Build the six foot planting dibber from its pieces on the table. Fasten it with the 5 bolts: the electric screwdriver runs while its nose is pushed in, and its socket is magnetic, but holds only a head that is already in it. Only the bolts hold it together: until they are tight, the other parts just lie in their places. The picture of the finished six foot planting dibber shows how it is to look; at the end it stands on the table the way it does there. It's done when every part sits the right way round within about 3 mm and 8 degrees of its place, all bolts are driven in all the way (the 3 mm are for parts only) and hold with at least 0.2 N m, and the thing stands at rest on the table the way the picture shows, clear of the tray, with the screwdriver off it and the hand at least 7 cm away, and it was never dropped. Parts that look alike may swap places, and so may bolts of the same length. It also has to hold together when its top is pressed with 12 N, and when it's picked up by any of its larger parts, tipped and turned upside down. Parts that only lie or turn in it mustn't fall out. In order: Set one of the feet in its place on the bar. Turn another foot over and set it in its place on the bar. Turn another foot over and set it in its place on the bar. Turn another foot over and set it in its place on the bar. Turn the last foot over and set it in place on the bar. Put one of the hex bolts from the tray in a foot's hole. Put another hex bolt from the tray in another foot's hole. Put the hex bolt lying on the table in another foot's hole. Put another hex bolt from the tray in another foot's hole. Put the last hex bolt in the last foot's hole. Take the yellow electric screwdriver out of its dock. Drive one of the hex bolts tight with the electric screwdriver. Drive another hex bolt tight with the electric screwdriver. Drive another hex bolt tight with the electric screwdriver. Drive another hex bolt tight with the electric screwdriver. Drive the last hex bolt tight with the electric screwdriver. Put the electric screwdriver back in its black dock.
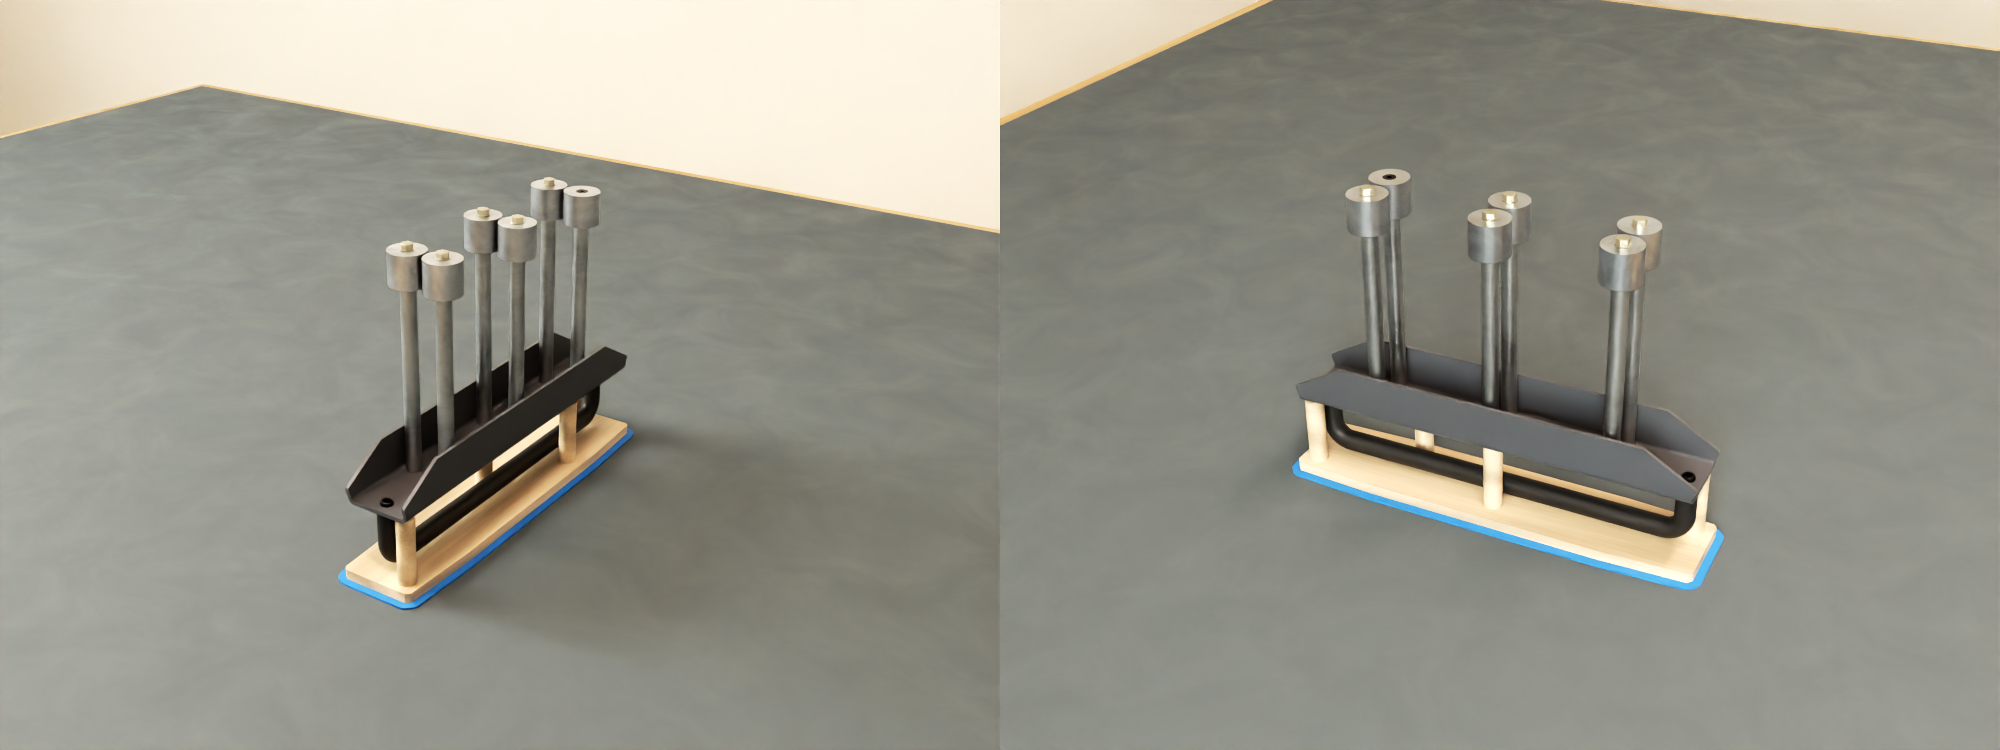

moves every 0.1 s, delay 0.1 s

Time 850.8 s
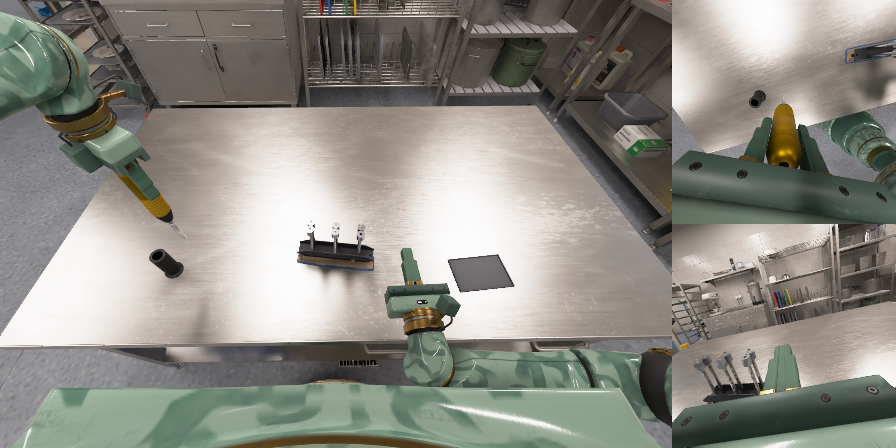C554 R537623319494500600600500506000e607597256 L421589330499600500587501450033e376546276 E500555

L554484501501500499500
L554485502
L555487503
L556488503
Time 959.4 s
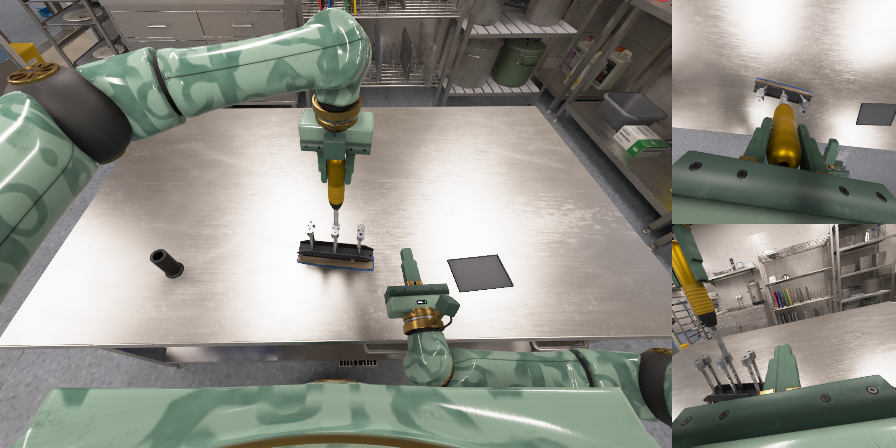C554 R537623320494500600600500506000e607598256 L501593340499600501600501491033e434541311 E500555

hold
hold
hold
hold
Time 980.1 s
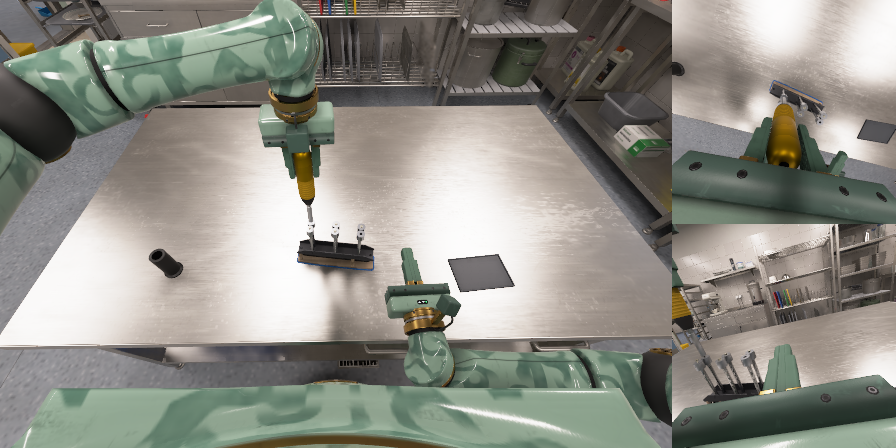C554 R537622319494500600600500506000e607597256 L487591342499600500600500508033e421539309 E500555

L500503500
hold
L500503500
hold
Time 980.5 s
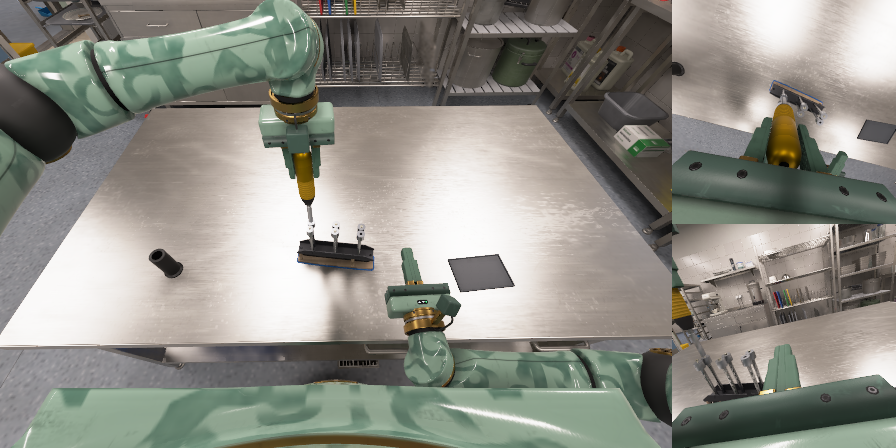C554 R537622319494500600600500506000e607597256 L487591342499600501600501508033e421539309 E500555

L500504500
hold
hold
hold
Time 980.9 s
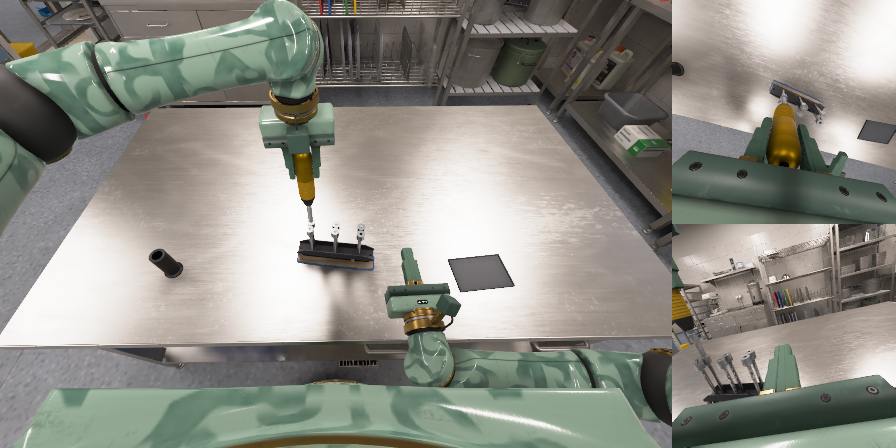C554 R537622319494500600600500506000e607597256 L487591342499600501600501508033e421540309 E500555

hold
hold
hold
L500503499
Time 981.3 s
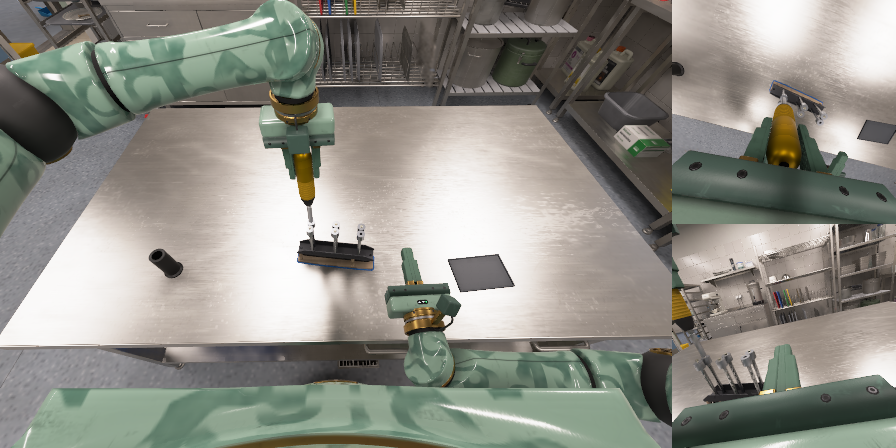C554 R537622319494500600600500506000e607597256 L487591342499600501600501508033e421539309 E500555

hold
L499503499500500500500
hold
hold
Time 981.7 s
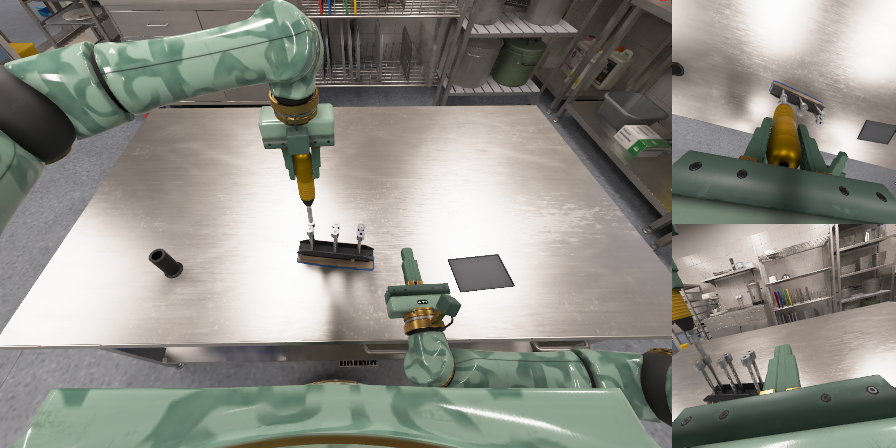C554 R537622319494500600600500506000e607597256 L486592342500600501600500508033e421540309 E500555

L500503500
hold
L500504500
hold
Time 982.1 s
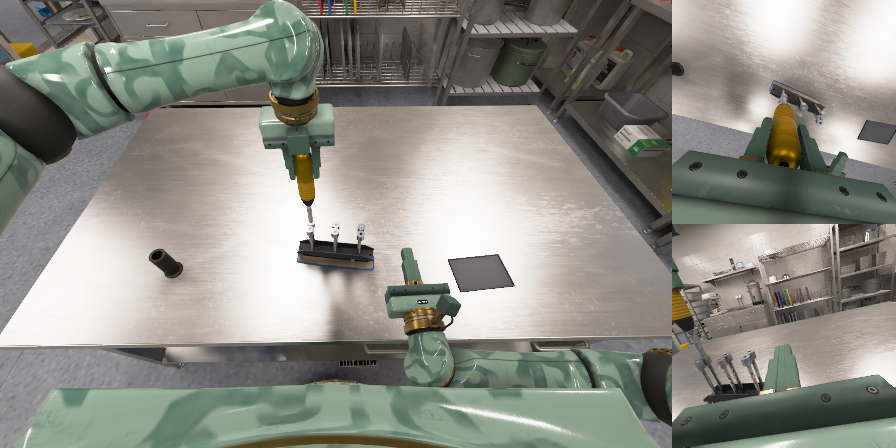C554 R537622319494500600600500506000e607597256 L487592342499600501600501508033e421540309 E500555

hold
hold
hold
L500504500
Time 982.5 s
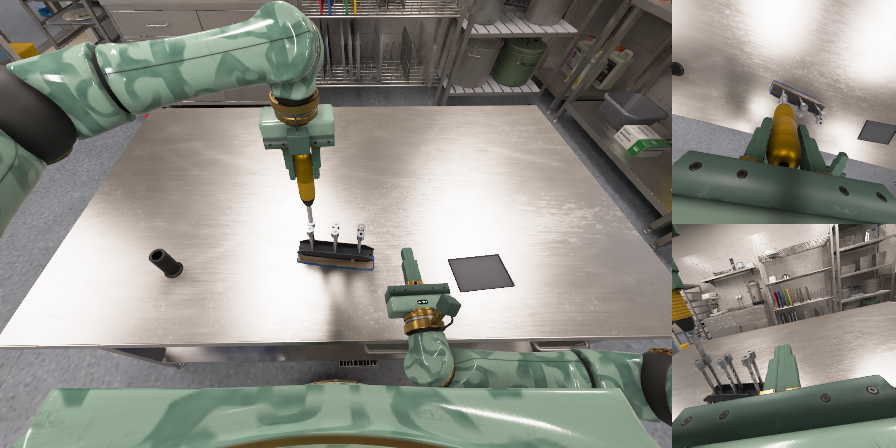C554 R537622319494500600600500506000e607597256 L487592342499600501600501508033e421540309 E500555

hold
hold
hold
hold
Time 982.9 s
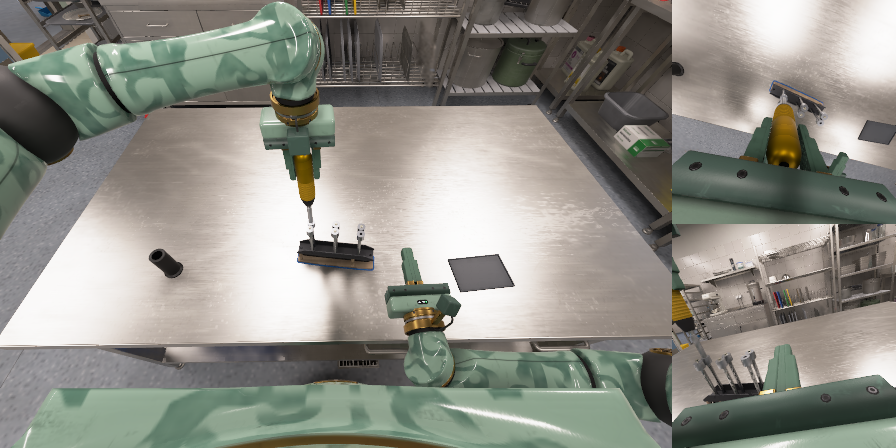C554 R537622319494500600600500506000e607597256 L487592342499600501600501508033e421540309 E500555

hold
hold
hold
hold
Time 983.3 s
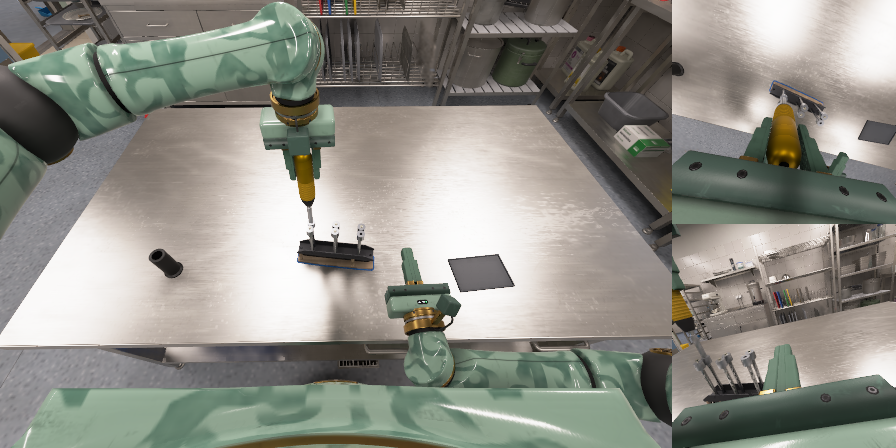C554 R537622319494500600600500506000e607597256 L487592342499600501600501508033e421540309 E500555

L500504500
hold
hold
hold
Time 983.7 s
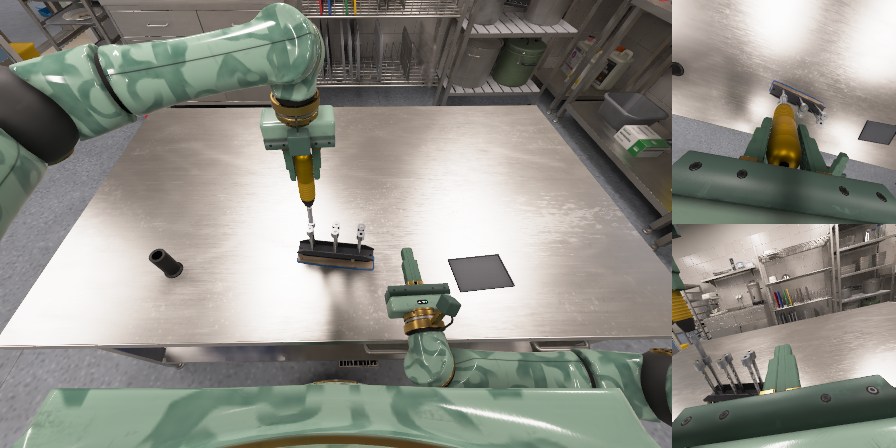C554 R537622319494500600600500506000e607597256 L487592342499600501600501509033e422540309 E500555

hold
hold
hold
hold
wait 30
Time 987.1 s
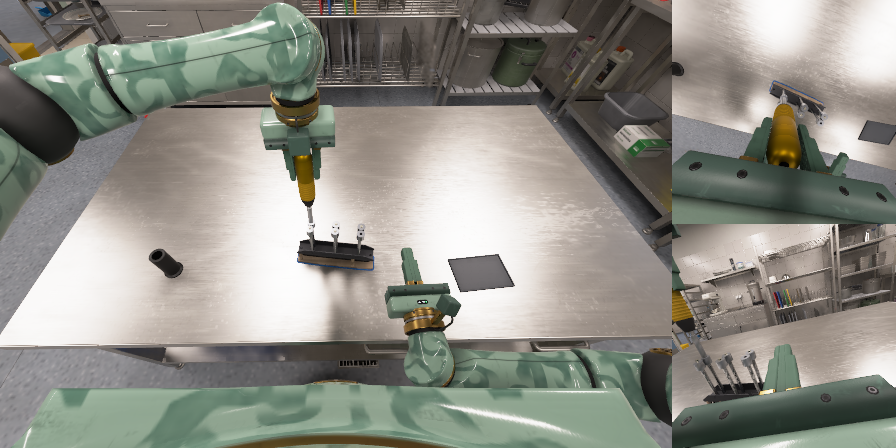C554 R537622319494500600600500506000e607597256 L487592342499600501600501508033e422540309 E500555

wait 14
L500501499
L499499499
L499495498500498500500
L499491497500495500500
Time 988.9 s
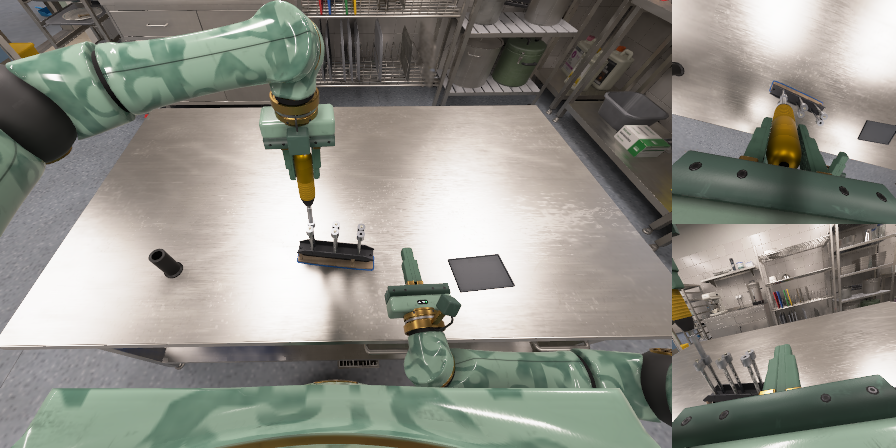C554 R537622319494500600600500506000e607597256 L487591341499600501600501509033e421539309 E500555

L500488494500492500500
L500486491499490500500
L500491490500490500500
L500497490500490500500
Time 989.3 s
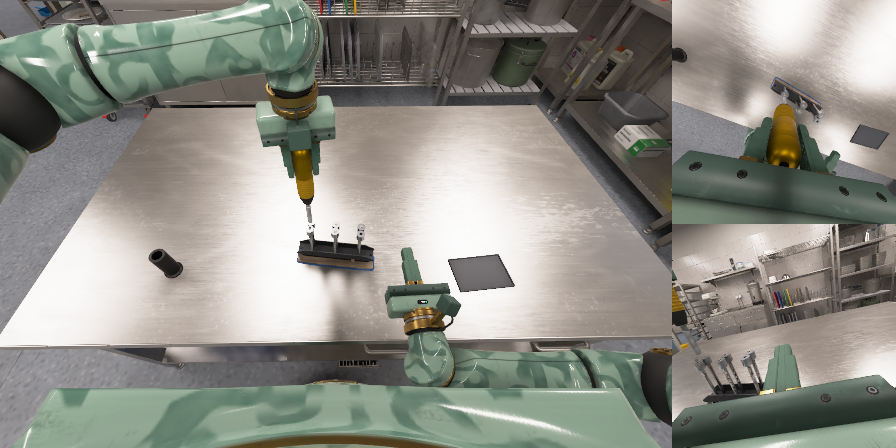C554 R537622319494500600600500506000e607597256 L486587338499600501597501523033e420535308 E500555

L500501493500492500500
L500502496500495500500
hold
L500501499
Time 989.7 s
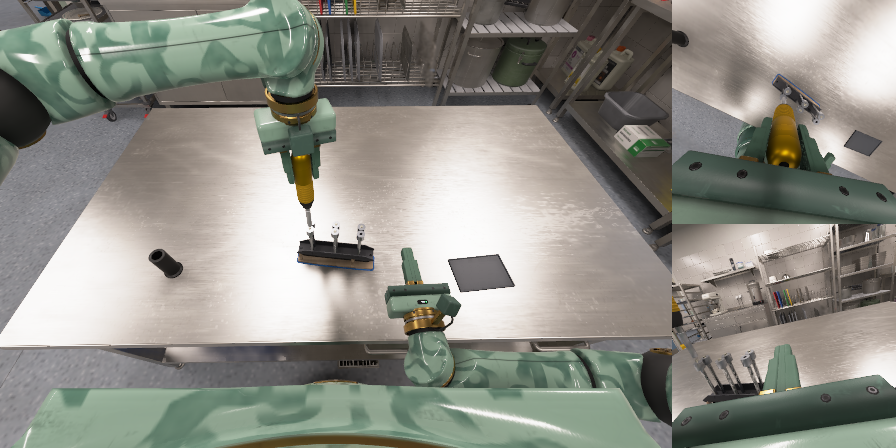C554 R537622319494500600600500506000e607597256 L487588337499600501596501529033e419534308 E500555

L499501500
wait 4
L500499499
hold
hold
hold
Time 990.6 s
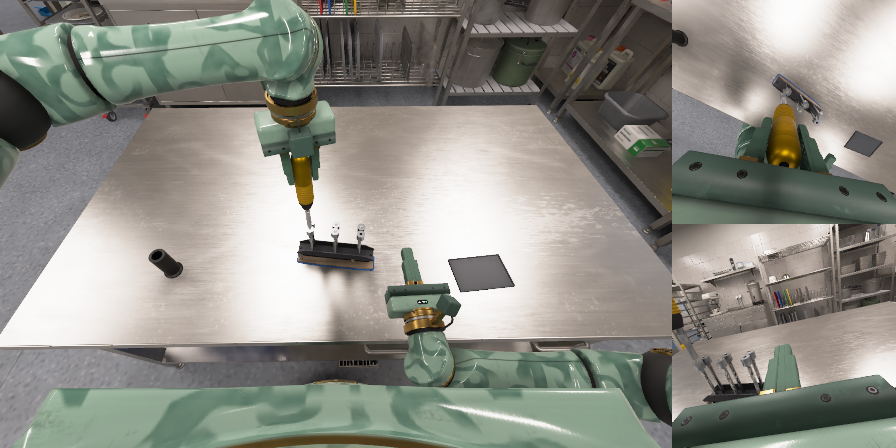C554 R537622319494500600600500506000e607597256 L486589337499600501596501529033e419535308 E500555

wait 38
L500500499
hold
L500501499499500500500
L500501499
hold
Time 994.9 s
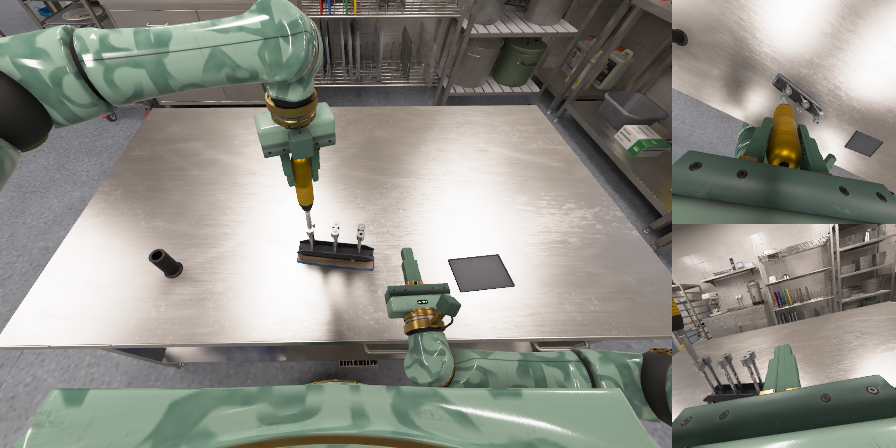C554 R537622319494500600600500506000e607597256 L486590337499600500596501529033e419535308 E500555

hold
hold
hold
hold
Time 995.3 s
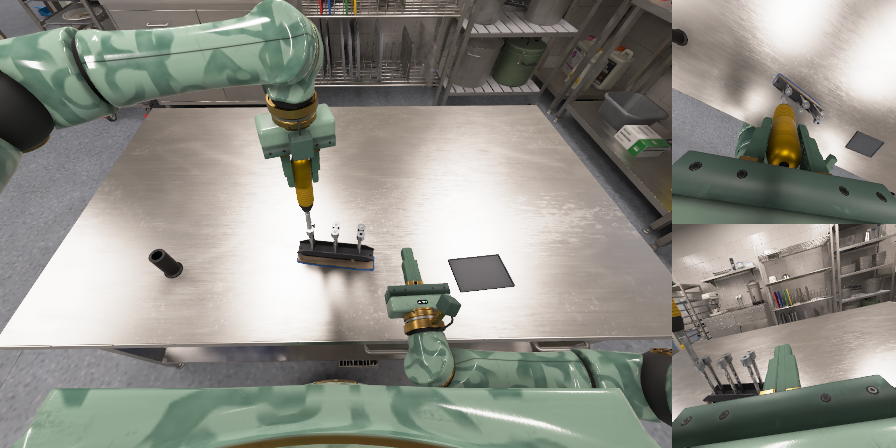C554 R537622319494500600600500506000e607597256 L486590337499600500596501529033e419535308 E500555

hold
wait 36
L500499499
L500500499
L499501499500500499500
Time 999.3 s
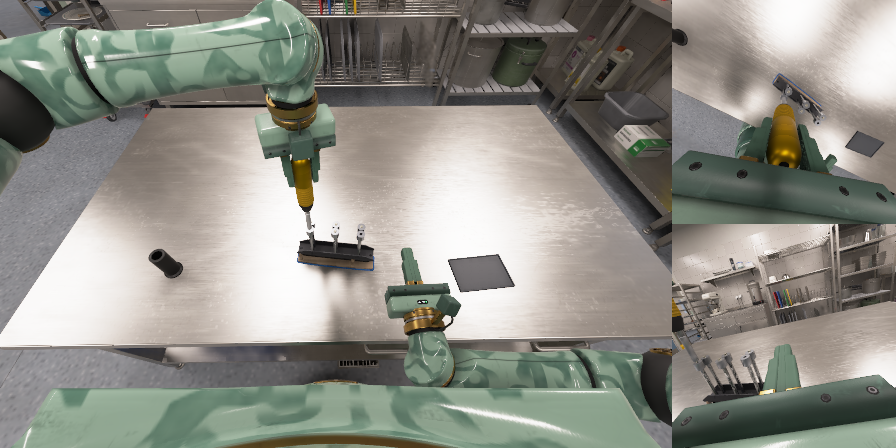C554 R537622319494500600600500506000e607597256 L486590337499600500596501529033e419535308 E500555

L499502499
L500503499
L500503499
L500504498
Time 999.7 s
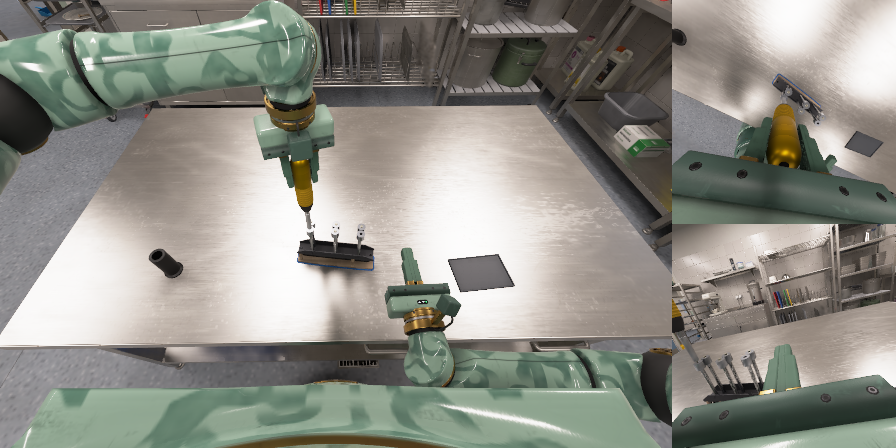C554 R537622319494500600600500506000e608597256 L486591337499600500596500529033e419536308 E500555

hold
hold
hold
hold
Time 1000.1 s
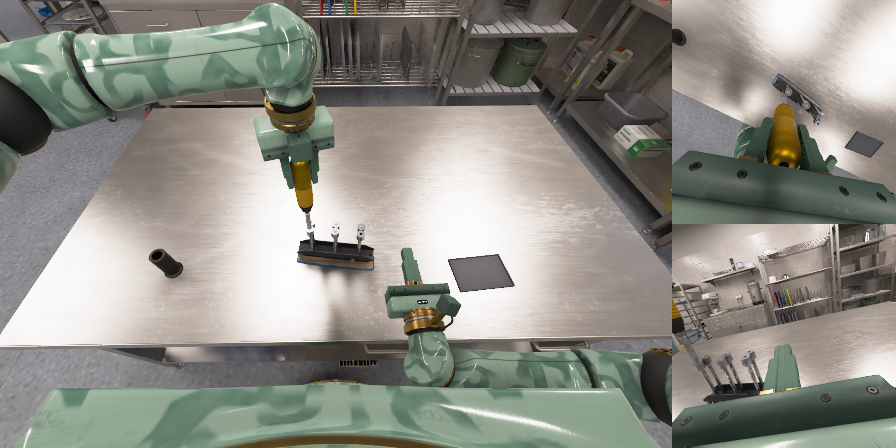C554 R537622319494500600600500506000e607597256 L486591337499600501596500529033e418536308 E500555

hold
L500502499
L500503500
hold
